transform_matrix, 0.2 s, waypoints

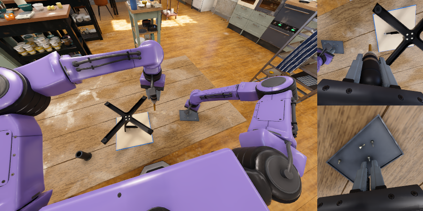R 466 -367 27, 5 -5 -100, 72 70 1, 10. L 435 -83 352, 0 0 -100, 42 91 0, 34. Base. Camera 119 -19 750, 54 -15 -83, -27 -96 0
right matrix: -0.694 0.718 0.054 0.466 0.716 0.696 -0.046 -0.367 -0.071 0.007 -0.997 0.027; gripper: 0.010
left matrix: -0.905 0.425 -0.005 0.435 0.425 0.905 0.000 -0.083 0.004 -0.002 -1.000 0.352; gripper: 0.034
base: 0.000 0.000 0.000

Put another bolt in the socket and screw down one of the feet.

right matrix: -0.662 0.748 0.052 0.465 0.746 0.664 -0.048 -0.367 -0.071 0.007 -0.997 0.021
left matrix: -0.906 0.424 -0.004 0.434 0.424 0.906 0.001 -0.083 0.004 -0.001 -1.000 0.353; gripper: 0.000
